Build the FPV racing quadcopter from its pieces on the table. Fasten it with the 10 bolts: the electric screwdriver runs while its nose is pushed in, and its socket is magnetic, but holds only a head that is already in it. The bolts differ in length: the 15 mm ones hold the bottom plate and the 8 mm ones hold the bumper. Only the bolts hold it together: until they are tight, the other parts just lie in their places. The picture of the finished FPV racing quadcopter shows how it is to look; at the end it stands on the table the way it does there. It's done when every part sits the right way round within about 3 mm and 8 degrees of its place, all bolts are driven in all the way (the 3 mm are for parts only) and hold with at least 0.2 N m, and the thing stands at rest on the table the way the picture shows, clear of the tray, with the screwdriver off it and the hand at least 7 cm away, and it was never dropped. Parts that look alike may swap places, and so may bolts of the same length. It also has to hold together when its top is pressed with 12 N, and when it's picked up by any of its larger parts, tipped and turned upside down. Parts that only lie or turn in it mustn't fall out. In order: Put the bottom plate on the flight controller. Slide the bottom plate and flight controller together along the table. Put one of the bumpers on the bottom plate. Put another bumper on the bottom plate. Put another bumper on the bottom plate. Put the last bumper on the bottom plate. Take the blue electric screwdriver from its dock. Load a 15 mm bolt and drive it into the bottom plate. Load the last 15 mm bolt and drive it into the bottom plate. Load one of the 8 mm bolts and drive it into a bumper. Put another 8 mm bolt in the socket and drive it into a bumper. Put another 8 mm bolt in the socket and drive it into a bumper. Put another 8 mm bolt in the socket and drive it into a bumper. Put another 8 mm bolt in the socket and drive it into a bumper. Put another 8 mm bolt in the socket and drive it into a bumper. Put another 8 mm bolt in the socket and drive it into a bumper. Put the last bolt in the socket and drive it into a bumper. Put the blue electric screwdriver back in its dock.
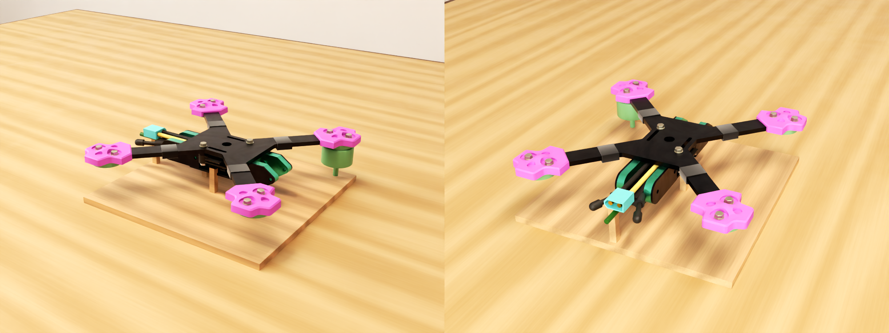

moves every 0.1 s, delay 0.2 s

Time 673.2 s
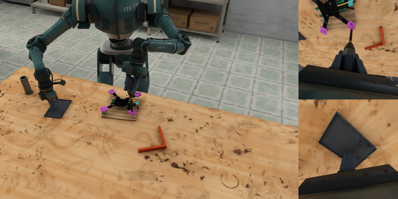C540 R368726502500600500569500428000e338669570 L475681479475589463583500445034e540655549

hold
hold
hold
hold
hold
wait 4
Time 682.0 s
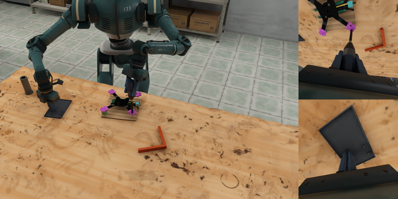C540 R368728500500600500589500455002e339669569 L476684479475589463583500445034e541657550

hold
hold
hold
L500505500
hold
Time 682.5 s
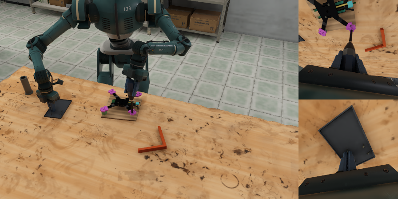C540 R368728500500600499589500455002e339669569 L475685480475589463583500445034e541657550

hold
hold
L500505501
hold
hold
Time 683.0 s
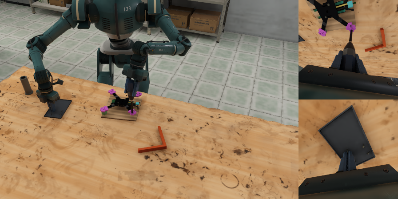C540 R368728500500600499589500455002e339669569 L476685480475589463583500445034e541658550

L501505500
hold
hold
hold
L500505500
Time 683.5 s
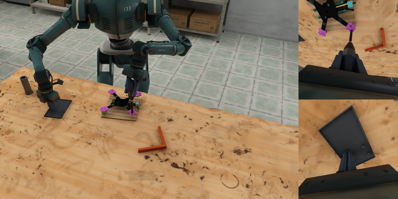C540 R368728500500600500589500455002e339669569 L476685480475589462583500445034e541658550

hold
hold
L501505501
hold
L500506500
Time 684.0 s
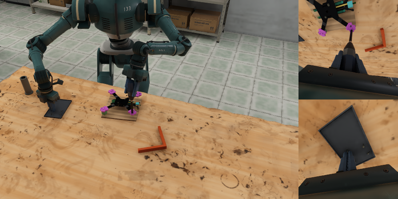C540 R368728500500600500589500455002e339669569 L476685480475589462583500445034e541658550

hold
hold
hold
hold
hold
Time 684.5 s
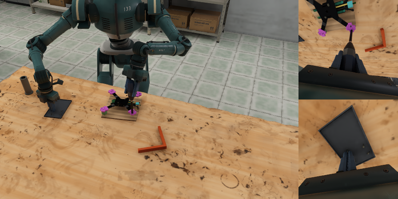C540 R368728500500600500589500455002e339669569 L476685480475589462583500445034e541658550

hold
hold
L501506500
hold
hold
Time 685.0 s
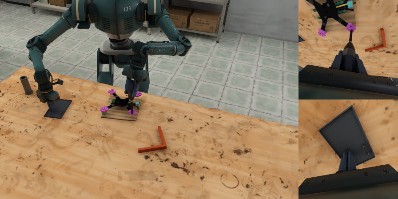C540 R368728500500600500589500455002e339669569 L476686480475589462583500445034e541658550

hold
hold
hold
Le479537505
hold
hold
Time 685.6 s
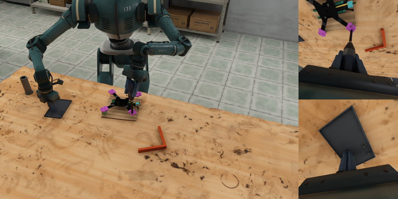C540 R368728500500600500589500455002e339669569 L476686480475589462583500445034e541658551

hold
hold
hold
hold
hold
